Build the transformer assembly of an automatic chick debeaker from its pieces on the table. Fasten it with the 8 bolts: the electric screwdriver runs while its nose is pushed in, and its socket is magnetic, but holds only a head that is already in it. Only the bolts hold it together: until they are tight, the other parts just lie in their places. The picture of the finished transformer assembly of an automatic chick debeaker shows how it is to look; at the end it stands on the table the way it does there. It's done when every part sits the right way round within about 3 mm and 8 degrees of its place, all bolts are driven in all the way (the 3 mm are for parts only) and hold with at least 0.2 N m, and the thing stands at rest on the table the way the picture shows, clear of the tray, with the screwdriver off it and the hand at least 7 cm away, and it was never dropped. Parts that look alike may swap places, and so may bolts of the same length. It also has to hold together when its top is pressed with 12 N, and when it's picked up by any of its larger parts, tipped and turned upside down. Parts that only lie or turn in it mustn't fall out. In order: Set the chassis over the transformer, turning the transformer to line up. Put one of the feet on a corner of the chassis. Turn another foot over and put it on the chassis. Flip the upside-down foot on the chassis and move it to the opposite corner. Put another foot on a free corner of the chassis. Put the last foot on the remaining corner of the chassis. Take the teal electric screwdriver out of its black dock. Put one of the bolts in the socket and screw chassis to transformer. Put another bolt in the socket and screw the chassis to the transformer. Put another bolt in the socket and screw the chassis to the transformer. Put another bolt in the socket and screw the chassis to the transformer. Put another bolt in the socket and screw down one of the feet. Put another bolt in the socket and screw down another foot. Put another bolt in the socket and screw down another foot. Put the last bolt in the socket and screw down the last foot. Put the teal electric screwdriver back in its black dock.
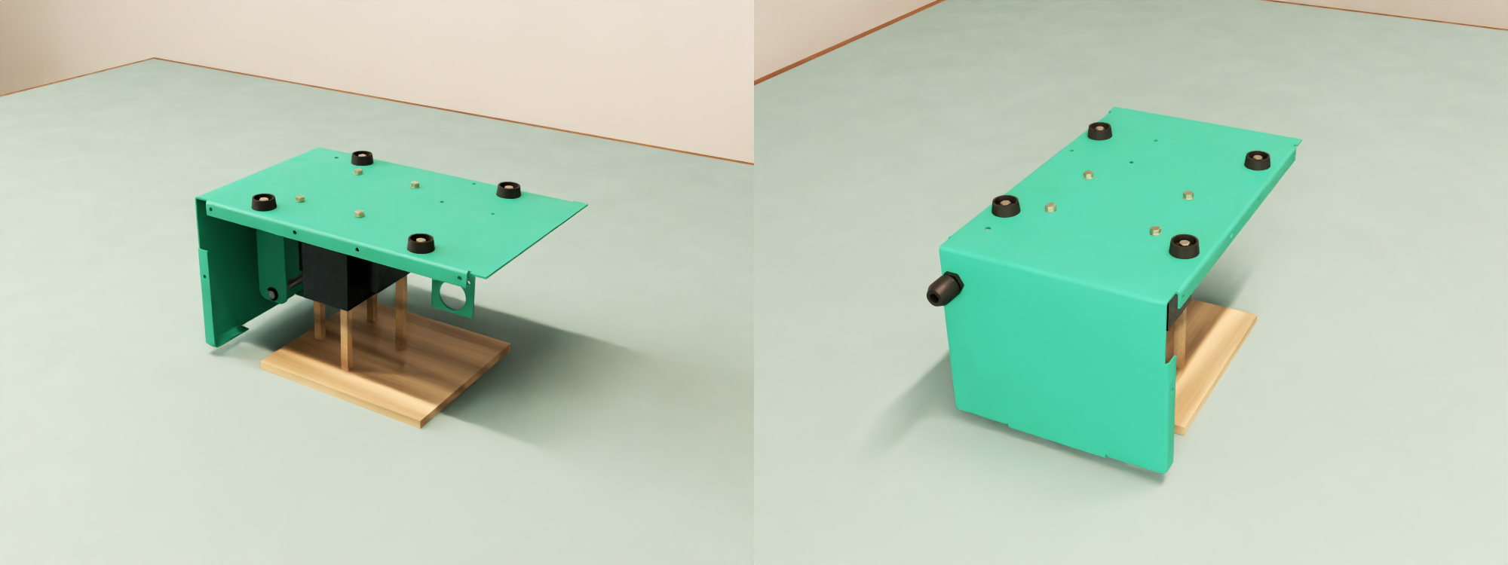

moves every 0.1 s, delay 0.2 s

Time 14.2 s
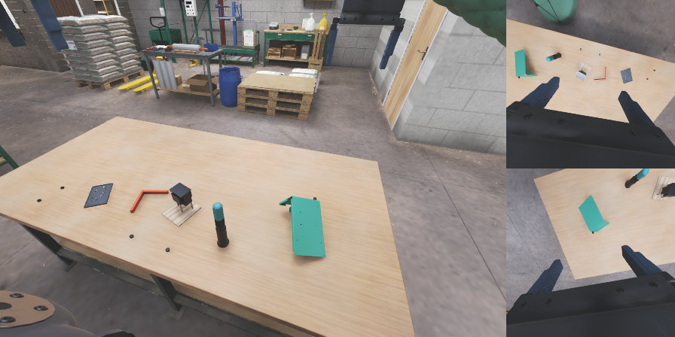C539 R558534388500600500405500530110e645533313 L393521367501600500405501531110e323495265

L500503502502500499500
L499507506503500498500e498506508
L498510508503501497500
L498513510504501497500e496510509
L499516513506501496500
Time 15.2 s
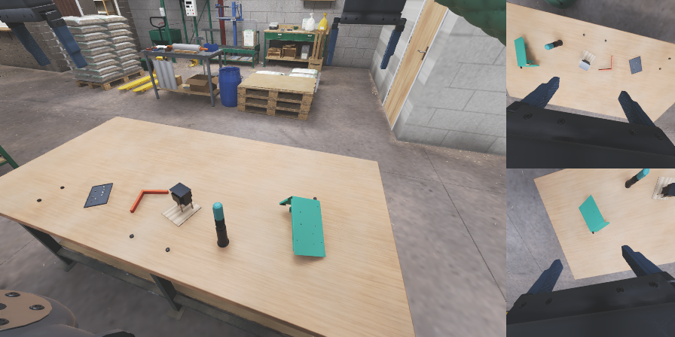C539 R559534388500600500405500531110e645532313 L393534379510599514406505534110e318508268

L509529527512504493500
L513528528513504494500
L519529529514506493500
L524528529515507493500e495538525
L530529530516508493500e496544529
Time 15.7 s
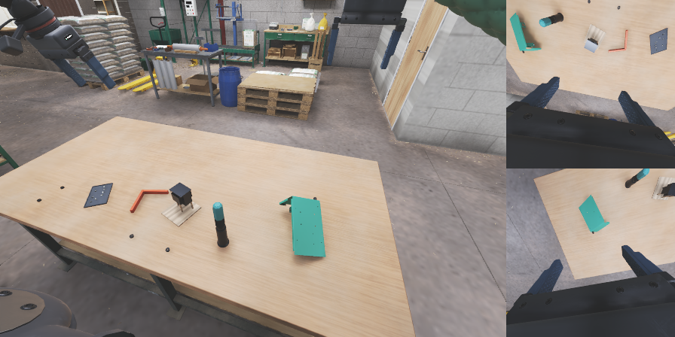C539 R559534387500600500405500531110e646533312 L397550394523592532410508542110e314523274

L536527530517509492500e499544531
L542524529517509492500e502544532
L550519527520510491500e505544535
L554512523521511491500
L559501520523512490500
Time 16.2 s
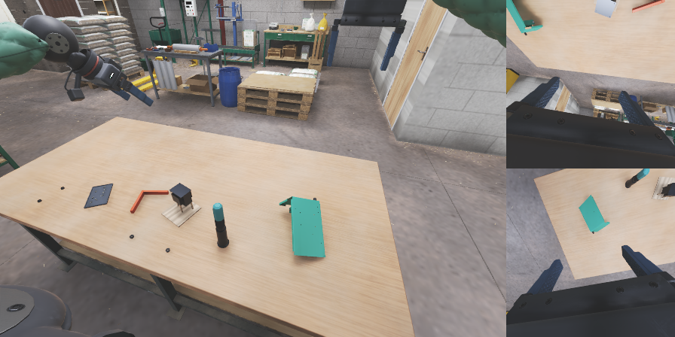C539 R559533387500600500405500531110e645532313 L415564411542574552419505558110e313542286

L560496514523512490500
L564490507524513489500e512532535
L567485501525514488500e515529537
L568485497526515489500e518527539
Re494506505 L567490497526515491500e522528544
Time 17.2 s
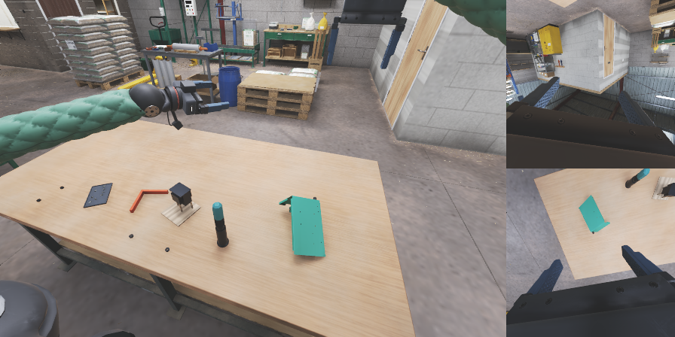C539 R559535387500600500405500530110e646533312 L479566422584506554452463579110e330570324

L559520488522515504500e536502544
L559523482521516505500
L562529475522519507500
L560531472522520508500
L551532471520519509500e540490537
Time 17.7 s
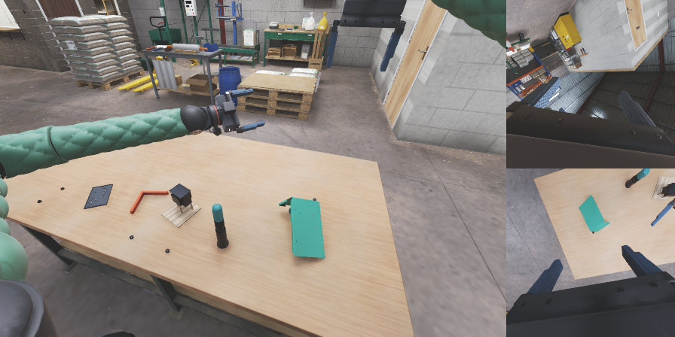C539 R558535387500600500405500530110e645533312 L509578418595497530476430568110e347573344

L546535469519519510500
L539537469518519510500
L533538468518520511500
L526540470517520511500e539486527
L521541472516520512500
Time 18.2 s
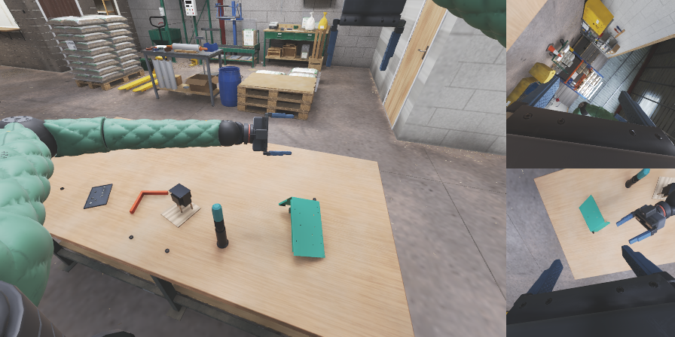C539 R558535387500600500405500531110e644533311 L533596403600508495509409541110e365565360

L515542475515519513500
L510539478515518513500e536484520
L505539481514517512500
L500536484512516512500
L497532488511515512500
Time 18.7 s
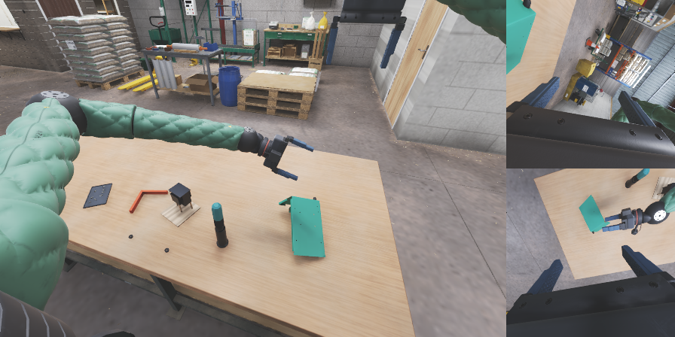C539 R558534386500600500405500531110e644532312 L542618390588534468538408505110e381556370

L494530492510513512500
L493527495510512511500
L492523496509511510500
L492519497507509509500
L491515499506508508500
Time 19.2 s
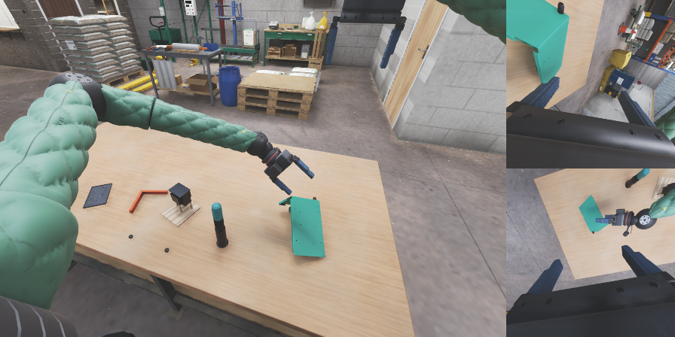C539 R558534386500600500405500531110e644532312 L539635386569558457553418477110e393546374

L492512500505506506500
L494509500504505505500
L496505499503503504500
L499502499502502502500
L500500499
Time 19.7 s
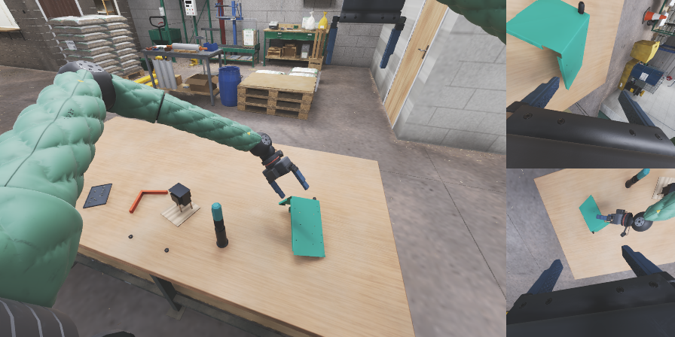C539 R558534386500600500405500531110e644532312 L535642386557569455558428463110e398541376

hold
hold
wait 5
L500499499500500500460
L500501499500501498460
L499505499500502495460
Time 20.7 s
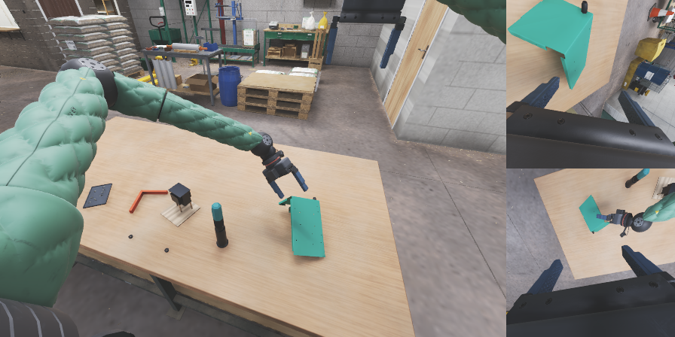C539 R558534386500600500405500531110e644532312 L534643386555570455559429462110e398542376

L498510500499504490460
L496515501499506487464
L494518503499506485500
L495518503499506484500
L495520502499507483500
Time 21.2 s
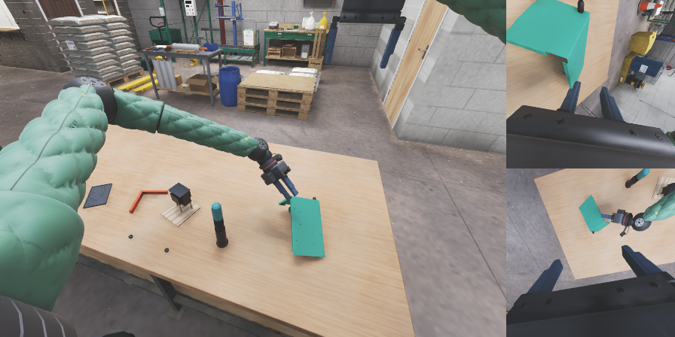C539 R558534387500600500405500531110e644532312 L533648387562560450544420459032e392559375

L495520501499507483500
L495519500499506483500
L497518499499505484500
L501515496499504488500
L506513492500503492500
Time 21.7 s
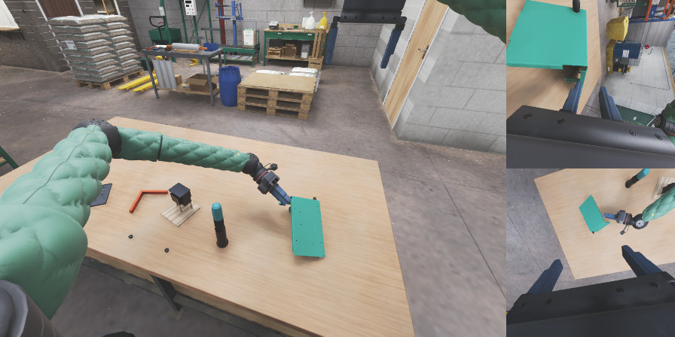C539 R558534386500600500405500531110e644532311 L530659388571539441513411457032e388584370

L512509488500502496500
L515506485
L515503486
L512504488e515505504
L509503490
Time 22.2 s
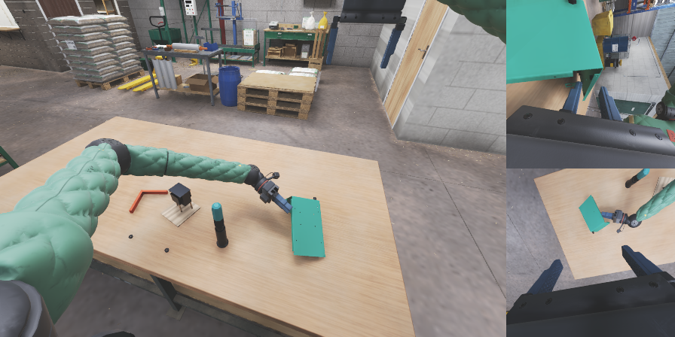C539 R558534386500600500405500531110e644532312 L535665383572531438502410457032e392592370

L506501493
L503501495
L502500498
L501499499500500500468
hold
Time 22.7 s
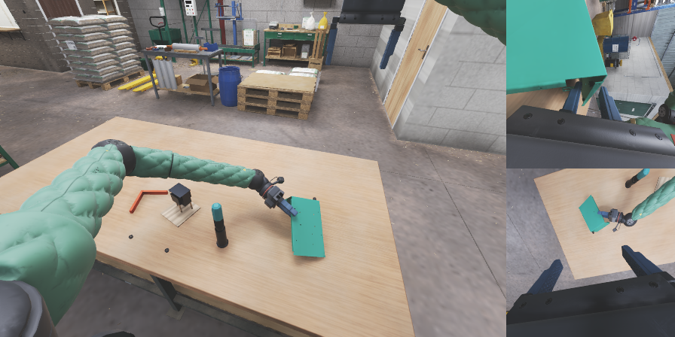C539 R558534386500600500405500531110e644532312 L538667380572531438502410457032e394593370

hold
hold
hold
hold
hold
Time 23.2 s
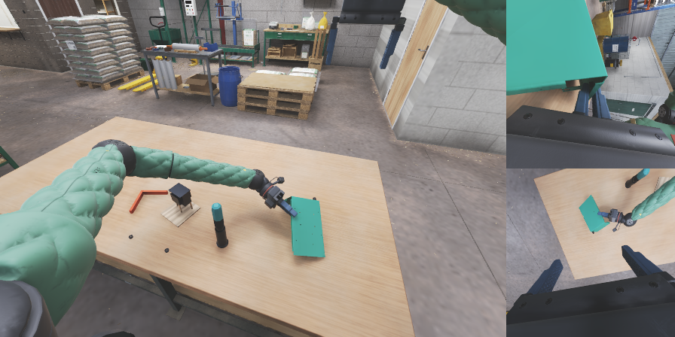C539 R558534387500600500405500531110e644532312 L538667380572531438502410457009e394593370

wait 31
L500498500
L499498501498500498500
L496496504495500495500
L494495507491500493500
L492493509489500491500
L491493509488499490500
L490493510488499489500
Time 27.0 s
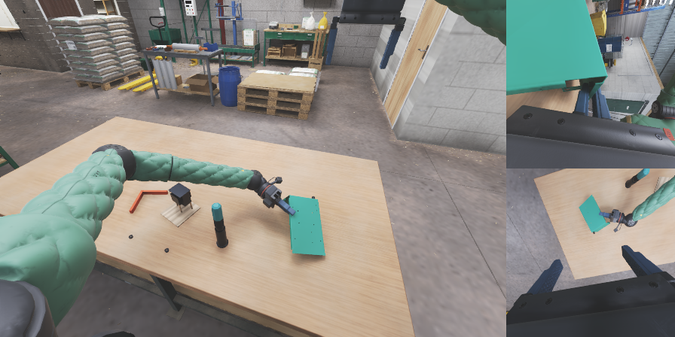C539 R558534387500600500405500531110e644532312 L536666383573520435494407465009e393599368

L490494510488500489500
L491494510488500489500
L491494510489500489500
L491492509490499490500
L491488508492498491500e508515496
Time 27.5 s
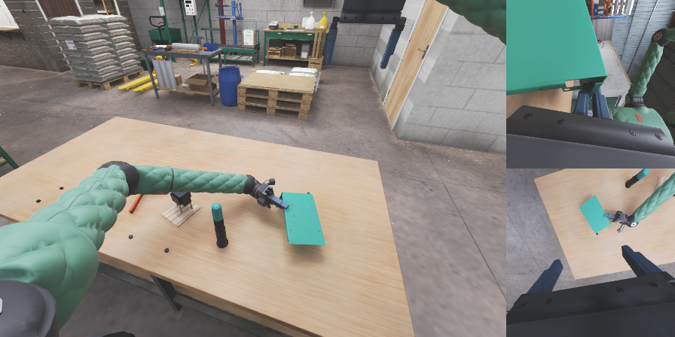C539 R558534386500600500405500531110e644532311 L531664388575492434477404486009e394611363

L488481508494495493500
L483474510496490495500
L476470514498484497500
L472466517500480498500e459490484
L469464519500478498500
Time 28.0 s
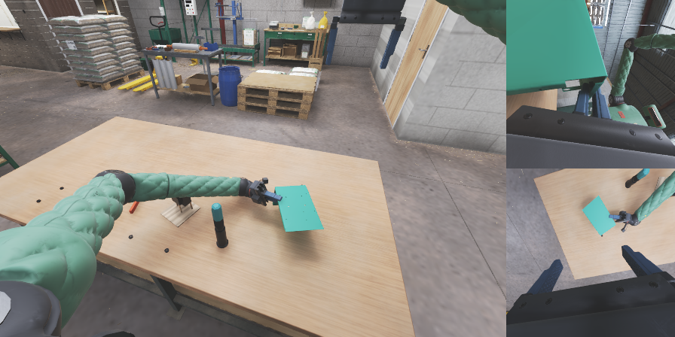C539 R558534386500600500405500531110e644532311 L523656394580476445467406493009e382611358

L467463521500476498500
L465464522500476499500
L463465522500476499500e461488474
L461464522501476499500
L461464521501476499500
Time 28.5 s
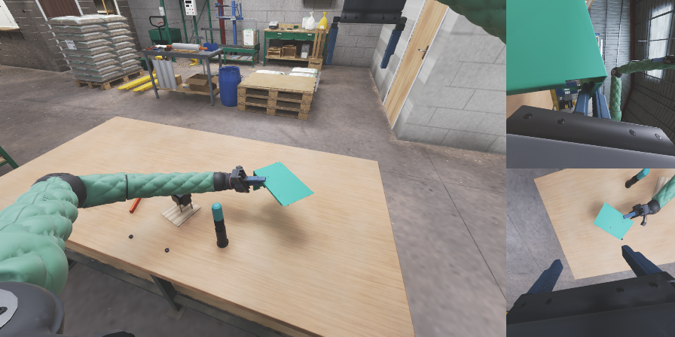C539 R558534386500600500405500531110e645532311 L506639406596476484473406480009e356603343

L461464521501476498500
L461464521501476498500e474494473
L461463522501476499500
L461463521501476499500
L462465519502477499500
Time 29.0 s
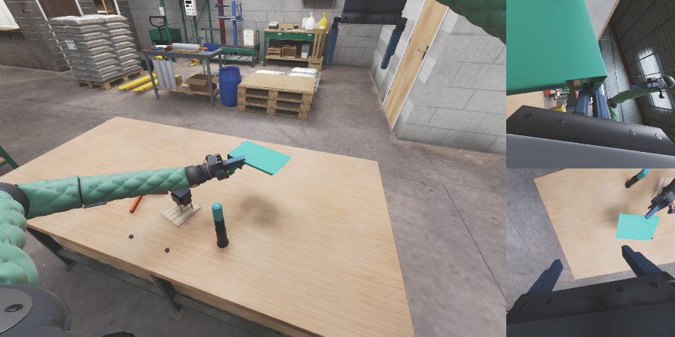C539 R558534387500600500405500531110e645533312 L485621419593476529485406470009e337596325

L463466518502478499500e488507479
L471472514502482498500
L479479510502487499500
L489486504502493499500
L496491501
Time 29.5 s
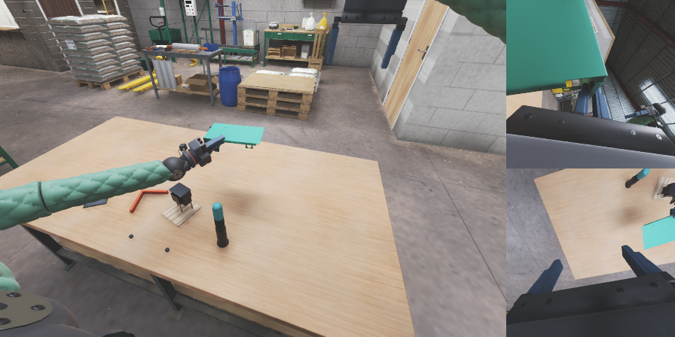C539 R559534387500600500405500531110e645532312 L466606429575476562497406467009e330597313

hold
hold
hold
L501496498503500499500
B499502500
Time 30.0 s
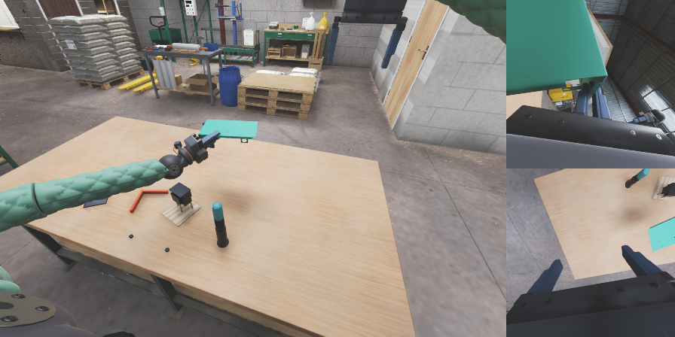C539 R559534387500600500405500531110e645532312 L464604430572476565498406466009e329597313

L501497498 B499507500
B498512500
B497516500
B496521500
B495525500
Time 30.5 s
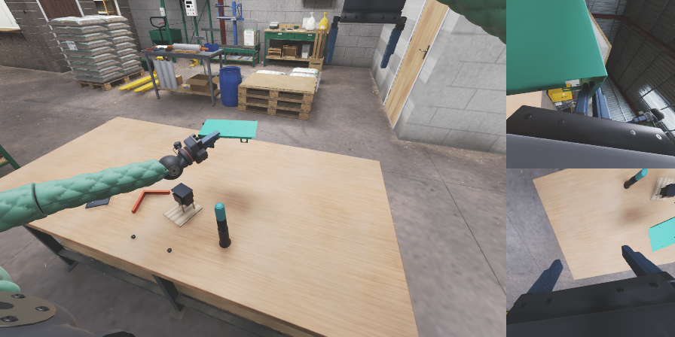C539 R558534387500600500405500530110e644532312 L463604430572475564498406465009e328597313

B494529500
B494533500
B493537500
B492540500
B492543501
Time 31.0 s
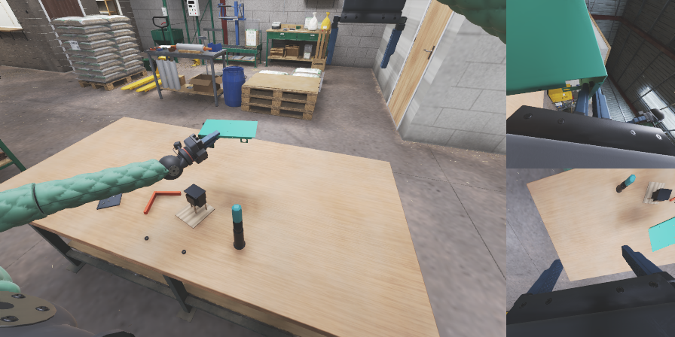C539 R558534387500600500405500531110e644532312 L464604430572475564498406465009e329597313

B491547501
B490549501
B490550500
B490552500
B490554501
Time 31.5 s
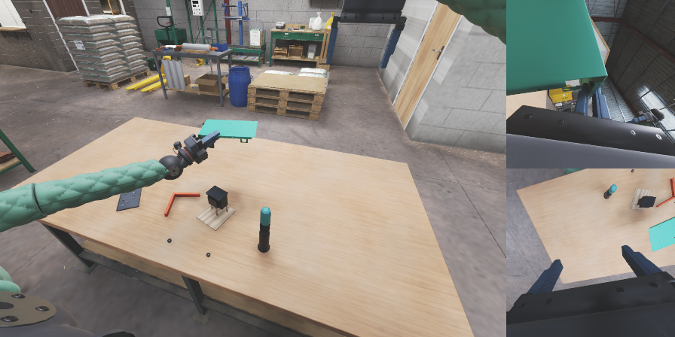C539 R558534387500600500405500530110e645532312 L464604430572475564498406465009e329597313

B490555501
B489556500
B489555500
B490554501
B490554501
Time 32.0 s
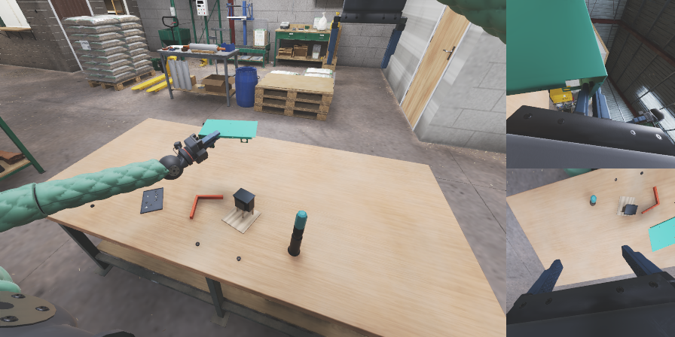C539 R558534387500600500405500530110e645532312 L464604430572475564498406465009e330597313

B489553500
B490552500
B491550501
B491548501
B491545500
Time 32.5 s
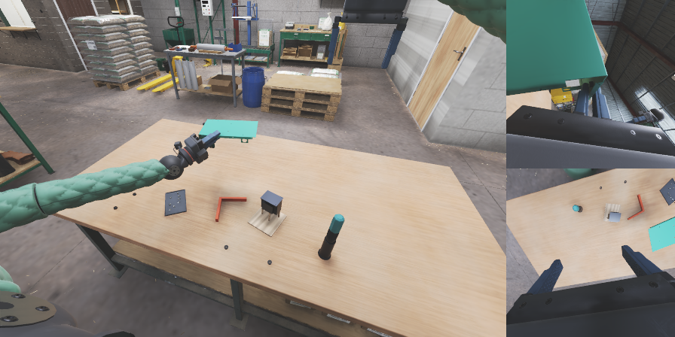C539 R559534387500600500405500531110e645532312 L464604430572475564498406465009e330597313

B492541500
B493538501
B493533501
B494530500
B495527500
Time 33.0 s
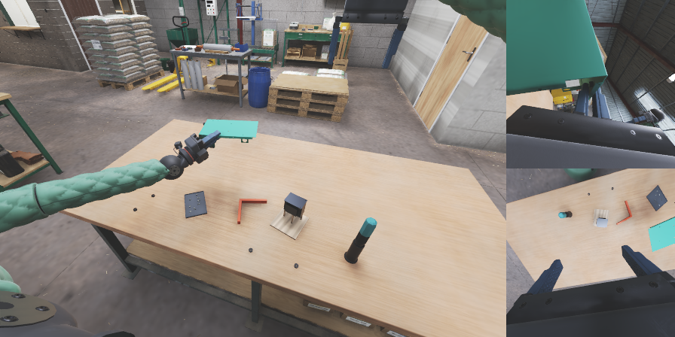C539 R559534387500600500405500531110e646532311 L465604430572475564498406465009e330597313

B496522500
B497517500
B498513500
B498507500
hold
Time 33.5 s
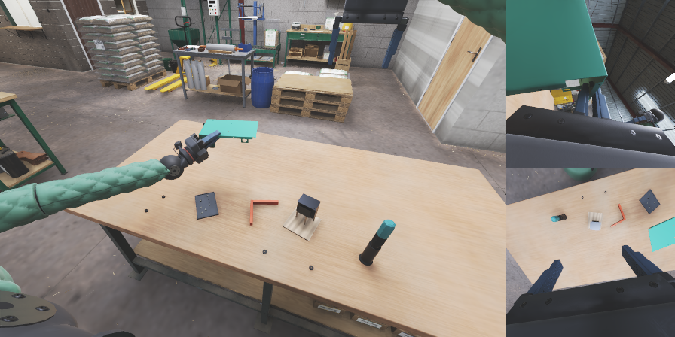C539 R559534387500600500405500531110e646532311 L465604430572475564498406465009e331597313

hold
hold
hold
hold
hold
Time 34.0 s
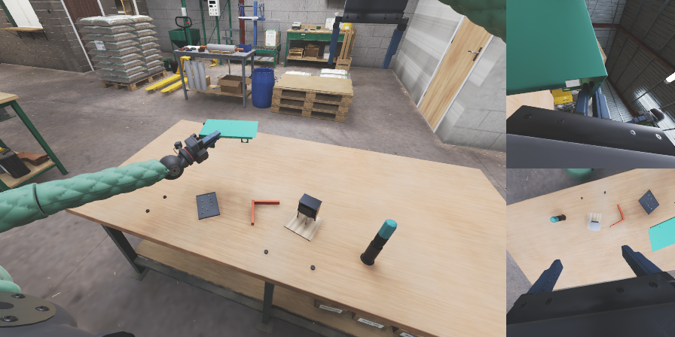C539 R559534387500600500405500531110e645532312 L464604430572475564498406465009e329597313

hold
hold
hold
hold
L501497498
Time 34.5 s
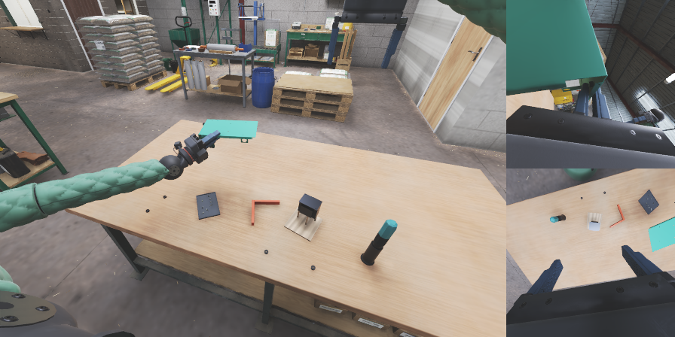C539 R559534387500600500405500531110e645532312 L464604430572475564498406465009e330597313

hold
hold
hold
hold
hold
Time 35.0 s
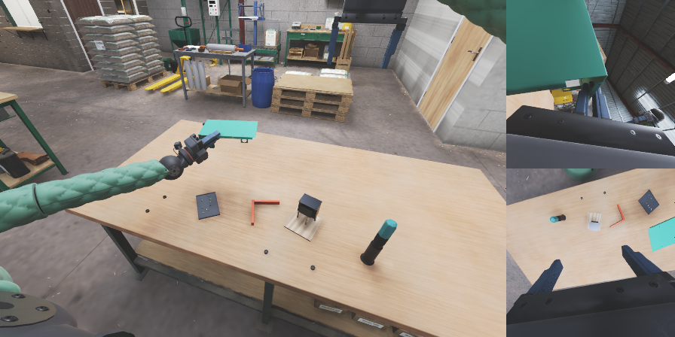C539 R559534387500600500405500531110e645532312 L464604430572475564498406465009e329597313

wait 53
R501501498500502500494e497500503
R501508498500508500500e500494498
R500518499500516500500e504485492
R498532501500527500500e505472486
R498541502501536500500e504464484
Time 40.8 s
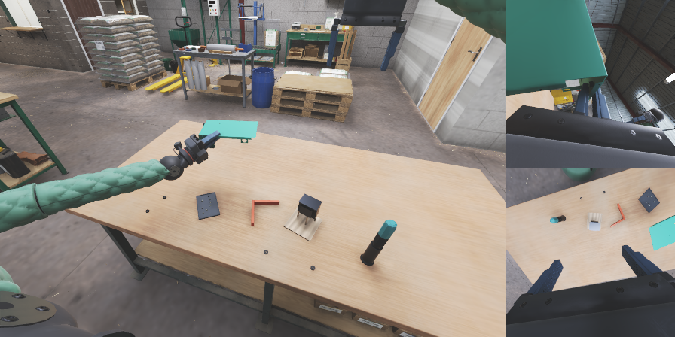C539 R559536387500600500408501538104e647528309 L464604430572475564498406465009e329597313

R500549503501541500500e502481491
R500552503501544501500
R500555504500545501500e499516507
R500552504500543500500
R499552503501544500500
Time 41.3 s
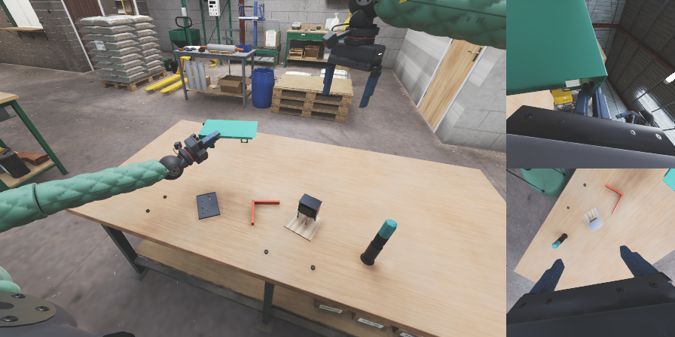C539 R558561389501600500454500589104e650522304 L464604430572475564498406465009e330597313

R499551502501544500500e499529511
R500550502500543500500
R500551502500543500500
R501552503501544500500
R501552503501544500500
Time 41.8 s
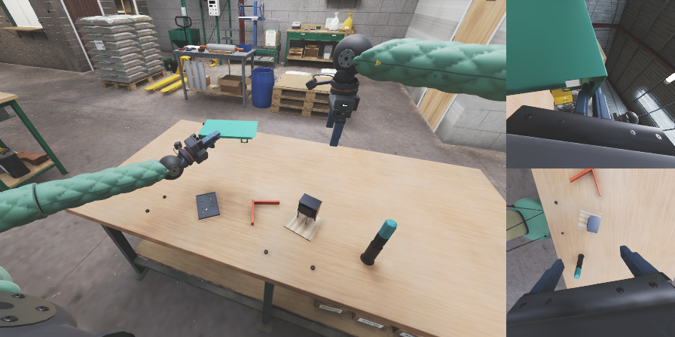C539 R557590392501600499533501594104e651533307 L464604430572475564498406465009e329597313

R500553504501544500500
R499551504501543500500e491524513
R498552503500544500500
R498551502501545500500
R499552503501544500500
